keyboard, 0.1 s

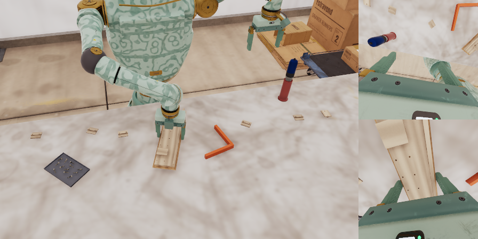R -32 902 861, -1 100 0, 99 1 -13, 87. L 336 631 1096, -1 100 0, -98 -1 -22, 110. Base. Camera 1711, 0 69 73, 100 0 0

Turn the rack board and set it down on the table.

R> w2 e7 x10
